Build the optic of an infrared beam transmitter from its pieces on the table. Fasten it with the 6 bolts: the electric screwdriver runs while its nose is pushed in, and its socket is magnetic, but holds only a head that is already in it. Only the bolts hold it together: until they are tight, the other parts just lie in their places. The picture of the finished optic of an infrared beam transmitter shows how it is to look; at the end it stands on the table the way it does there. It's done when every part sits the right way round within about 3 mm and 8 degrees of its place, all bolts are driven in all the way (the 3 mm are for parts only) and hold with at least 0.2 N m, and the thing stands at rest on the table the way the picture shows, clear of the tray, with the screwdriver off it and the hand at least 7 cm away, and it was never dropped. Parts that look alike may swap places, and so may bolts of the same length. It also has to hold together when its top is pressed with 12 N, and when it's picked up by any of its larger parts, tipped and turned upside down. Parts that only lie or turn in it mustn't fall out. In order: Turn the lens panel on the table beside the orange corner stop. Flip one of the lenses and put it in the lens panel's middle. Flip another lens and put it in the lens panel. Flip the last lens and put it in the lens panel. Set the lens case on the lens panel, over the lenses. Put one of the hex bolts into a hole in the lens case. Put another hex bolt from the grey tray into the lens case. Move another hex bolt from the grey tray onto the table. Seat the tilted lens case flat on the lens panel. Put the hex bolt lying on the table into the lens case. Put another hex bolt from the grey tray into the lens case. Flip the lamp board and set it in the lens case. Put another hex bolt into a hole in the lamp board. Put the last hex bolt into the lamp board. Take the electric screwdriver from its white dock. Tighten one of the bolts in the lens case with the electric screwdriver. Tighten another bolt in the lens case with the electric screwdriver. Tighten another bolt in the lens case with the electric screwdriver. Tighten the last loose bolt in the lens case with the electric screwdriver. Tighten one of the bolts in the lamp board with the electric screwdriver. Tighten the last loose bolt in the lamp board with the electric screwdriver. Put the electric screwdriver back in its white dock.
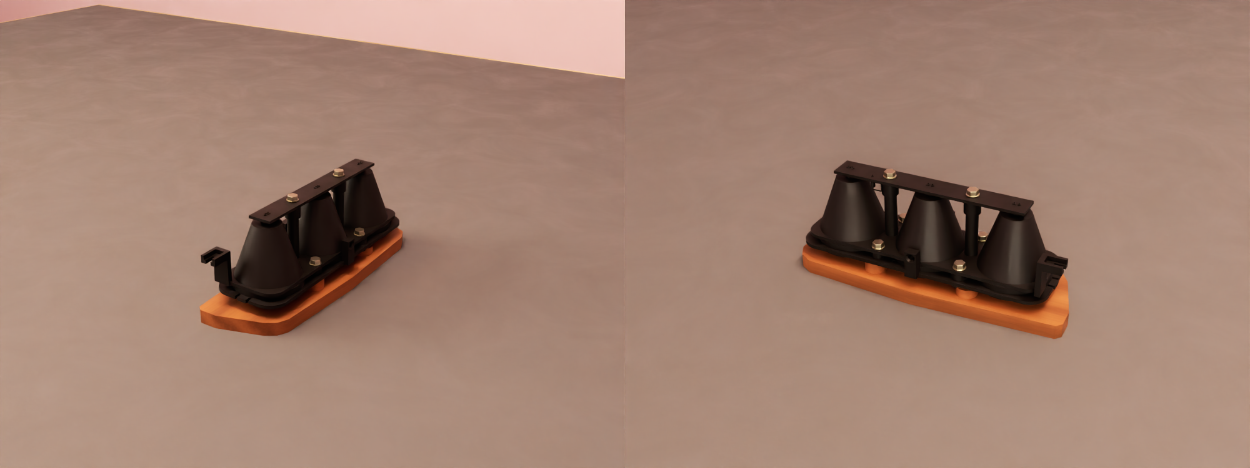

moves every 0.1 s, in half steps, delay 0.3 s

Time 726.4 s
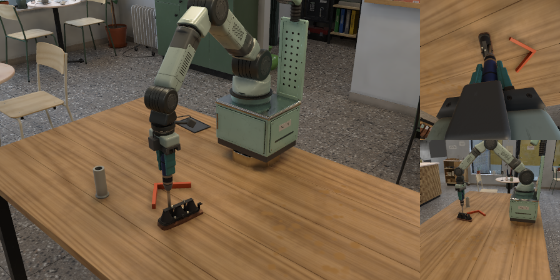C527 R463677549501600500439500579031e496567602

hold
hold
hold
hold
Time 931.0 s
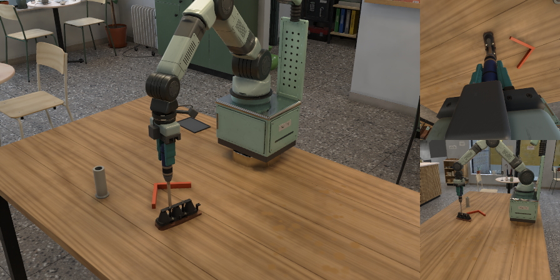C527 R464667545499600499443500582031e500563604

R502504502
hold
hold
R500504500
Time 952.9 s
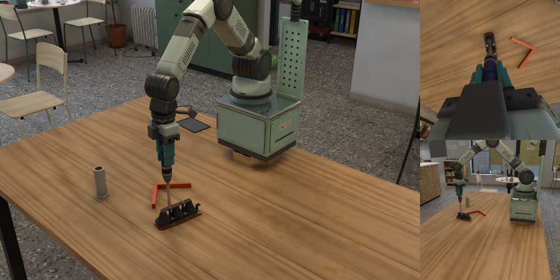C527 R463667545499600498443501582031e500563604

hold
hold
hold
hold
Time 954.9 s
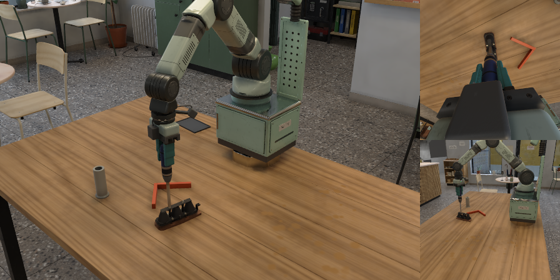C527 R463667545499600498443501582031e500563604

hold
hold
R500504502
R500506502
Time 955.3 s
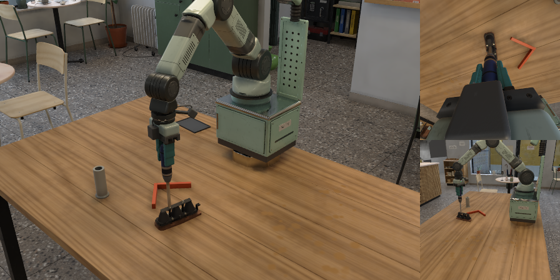C527 R463667545499600498443501582031e500563604

R500508502
R500510502
R500510502
hold
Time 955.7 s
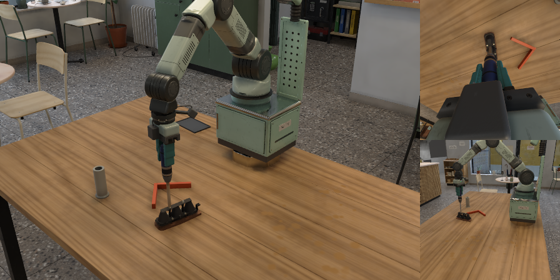C527 R463668545499600498443501582031e500563604

R500508502
hold
hold
hold
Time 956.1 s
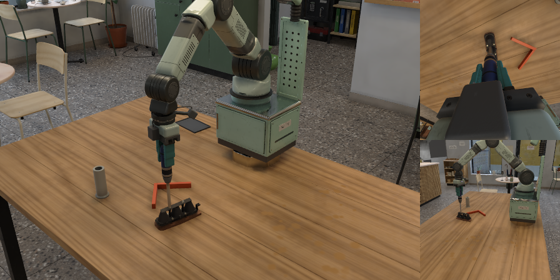C527 R463668545499600498443501582031e500563603

hold
hold
hold
hold
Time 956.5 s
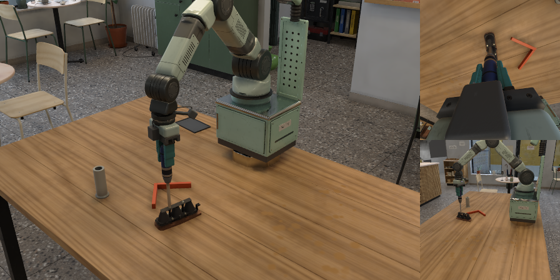C527 R463668545499600498443501582031e500563603

hold
hold
hold
hold
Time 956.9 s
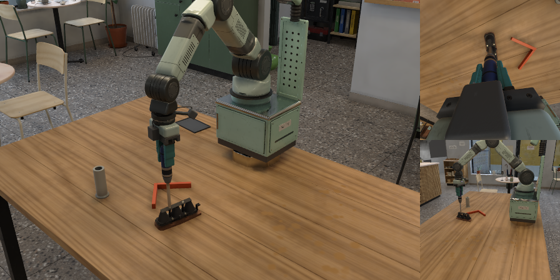C527 R463668545499600498443501582031e500563603

hold
hold
hold
hold
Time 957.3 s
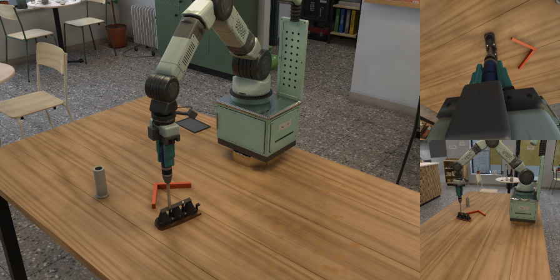C527 R464668545499600498443501582031e500563603

hold
hold
hold
hold
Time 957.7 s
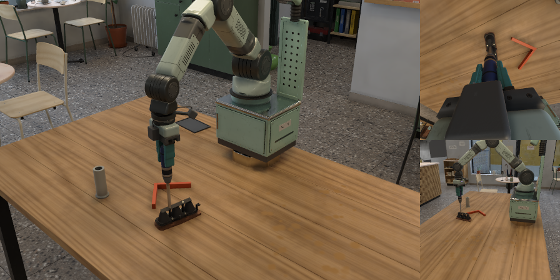C527 R464668545499600498443501582031e500563603

hold
hold
hold
hold
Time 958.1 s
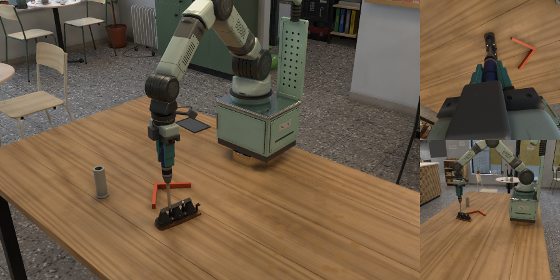C527 R463668545499600498443501582031e500563603

hold
hold
hold
hold
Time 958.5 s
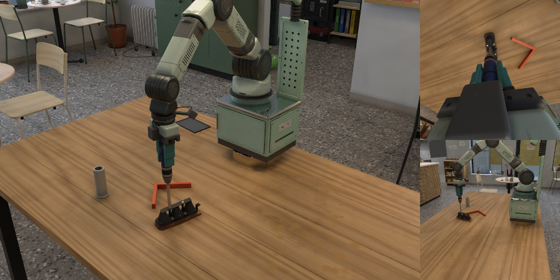C527 R463668545499600498443501582031e500563603

hold
hold
hold
hold
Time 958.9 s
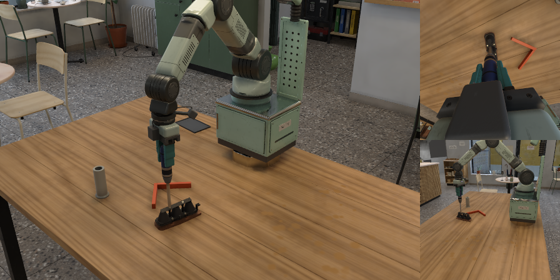C527 R463668545499600498443501582031e500563603

hold
hold
hold
hold
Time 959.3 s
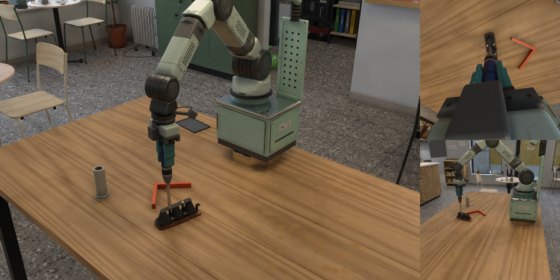C527 R463668545499600498443501582031e500563603

hold
hold
R500506502
R500502502
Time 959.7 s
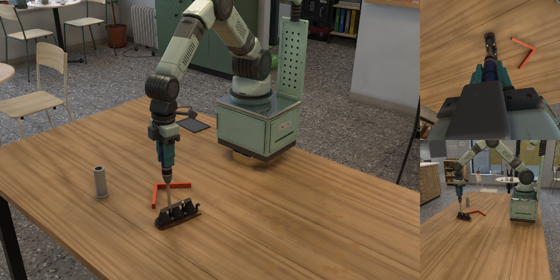C527 R463668545499600498443501582031e500563603

R500496502
R500488502
R500478502
R500466498
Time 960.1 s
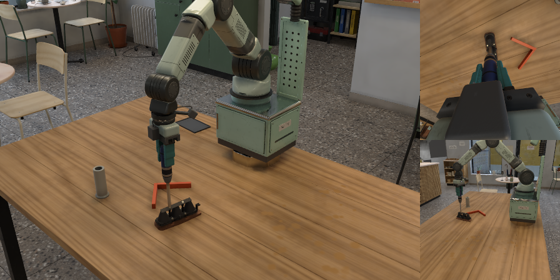C527 R463668545499600498443501582031e500563603

R500460498
R500464500
R500472500
R500480500
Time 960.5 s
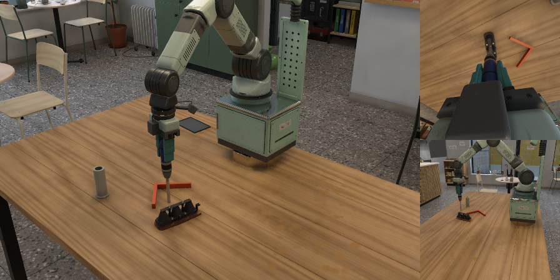C527 R463663545499600499443500582031e501562605

hold
R500496498
hold
hold
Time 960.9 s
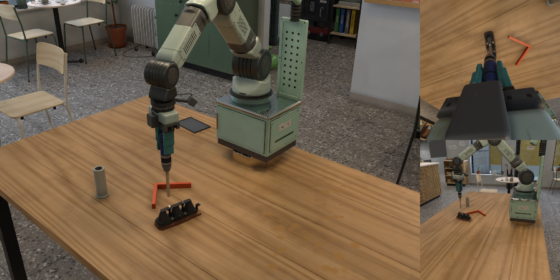C527 R463658545499600498443500582031e502560606

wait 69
R500510500
R500522498
R500534498
R499536496
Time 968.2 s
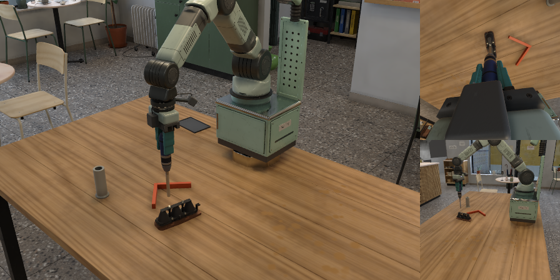C527 R463658545499600498443501582031e502560606

R498530498
R500518498
R500506500
R500504502
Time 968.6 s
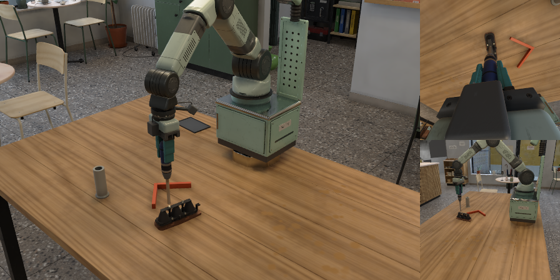C527 R463665544499600499443500582031e501562604

hold
R501504504
R501504506
R501502506
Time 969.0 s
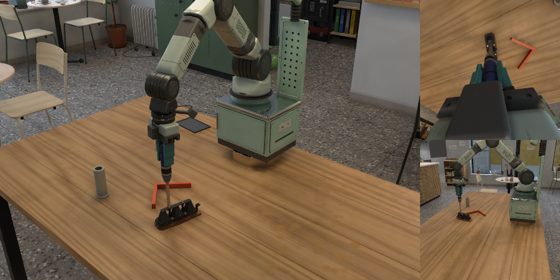C527 R463667544498600498443501582031e500563603

R499502506
R499502504
hold
hold
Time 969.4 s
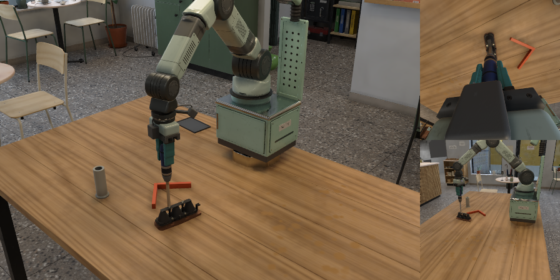C527 R463667545498600498443501582031e500563604

hold
R500504498
hold
hold
R500504500
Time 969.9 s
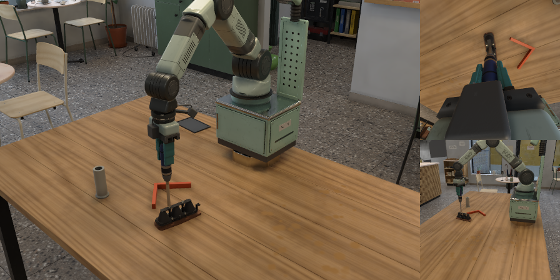C527 R463667545499600498443501582031e500563604

R500506500
hold
hold
hold
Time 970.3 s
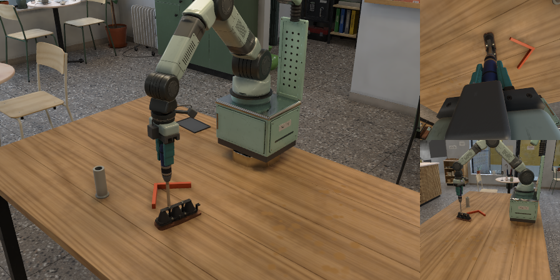C527 R463667545499600499443500582031e500563603

hold
hold
hold
hold
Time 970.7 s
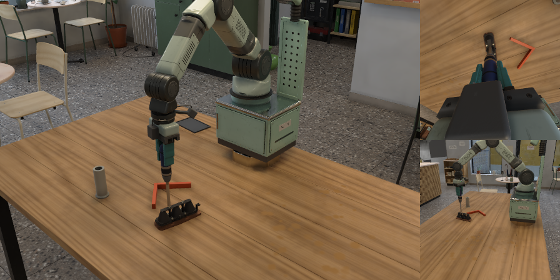C527 R463667545499600499443500582031e500563603

hold
hold
hold
hold
hold
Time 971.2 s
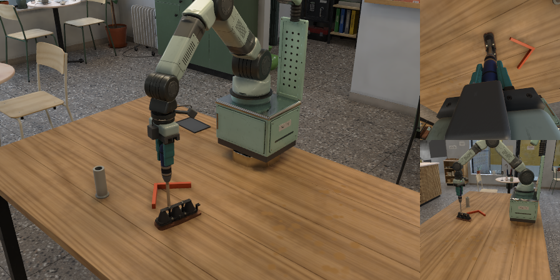C527 R463667545499600499443500582031e500563603

hold
hold
hold
hold
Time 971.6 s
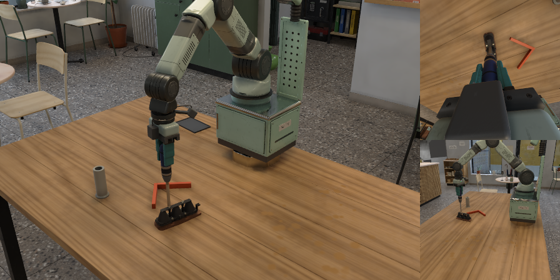C527 R463667545499600499443500582031e500563603

hold
hold
hold
hold
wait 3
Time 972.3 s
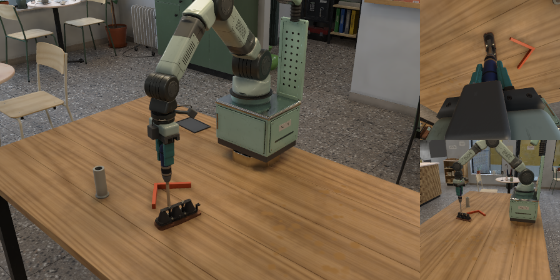C527 R463667545499600499443500582031e500563603

hold
hold
hold
hold
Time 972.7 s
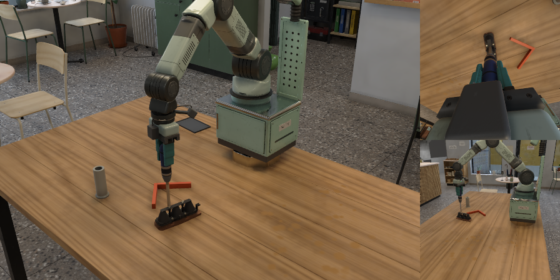C527 R463667545499600499443500582031e500563603

hold
hold
hold
hold
hold
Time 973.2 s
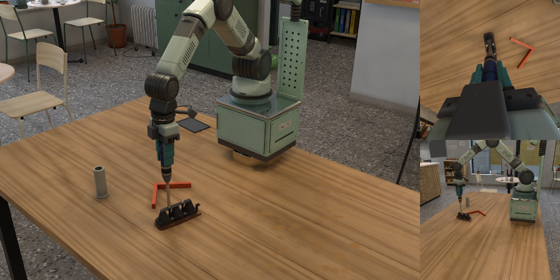C527 R463667545499600499443500582031e500563603

hold
hold
hold
hold
hold
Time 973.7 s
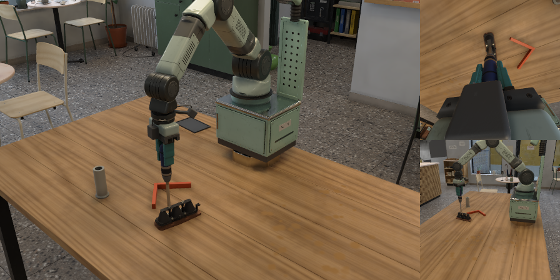C527 R463667545499600499443500582031e500563603

hold
hold
hold
hold
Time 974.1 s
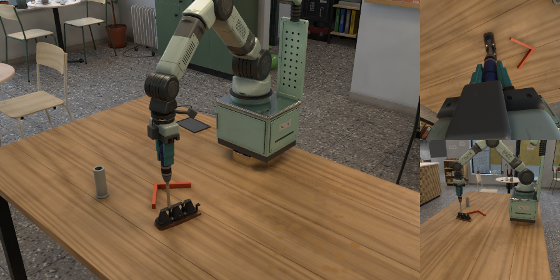C527 R463667545499600499443500582031e500563603

hold
hold
hold
hold
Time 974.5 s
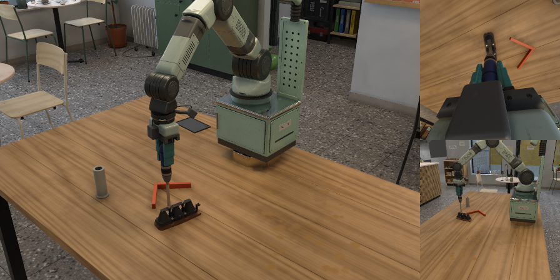C527 R463667545499600499443500582031e500563603

hold
hold
hold
hold
hold
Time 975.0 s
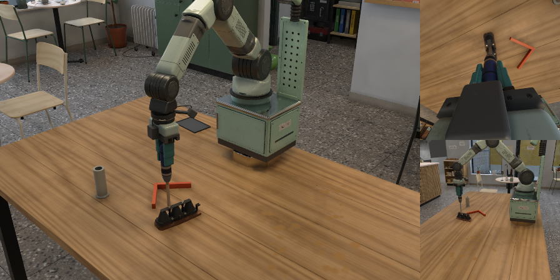C527 R463667545499600499443500582031e500563603

hold
hold
hold
hold
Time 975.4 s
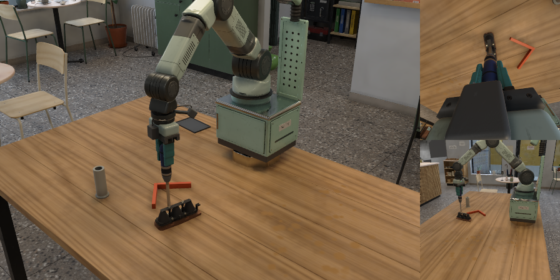C527 R463667545499600499443500582031e500563603

hold
hold
hold
hold
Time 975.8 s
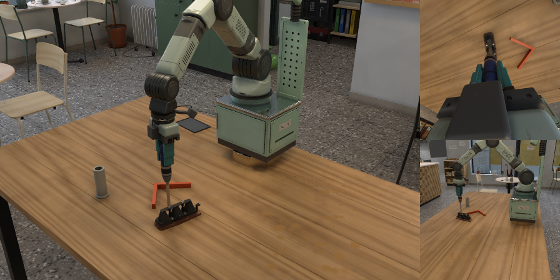C527 R463667545499600499443500582031e500563603

hold
hold
R500506502
hold
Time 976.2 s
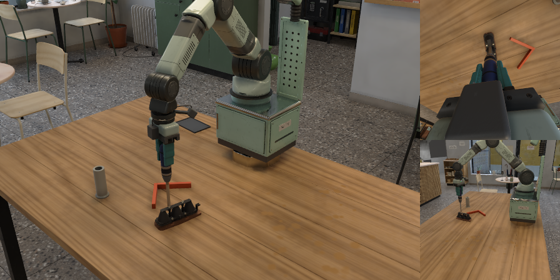C527 R463667545499600499443500582031e500563603

R500508500
R502510500
R502510498
R500510500
hold
